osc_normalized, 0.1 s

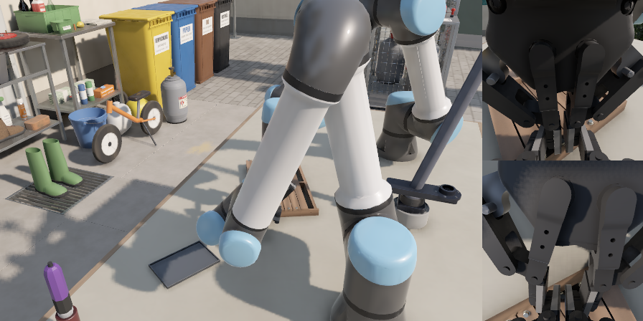R 359 131 812, 1 2 -100, 100 -7 1, 4. L 363 149 807, -18 -92 -34, -98 19 0, 32. Camera 72 1046 1454, 34 -82 -47, -93 -38 -2

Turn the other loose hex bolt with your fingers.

[0.000, 0.000, 0.000, 0.000, 0.000, 0.000, 1.00, 0.000, 0.000, 0.000, 0.000, 0.000, 0.000, 1.00]
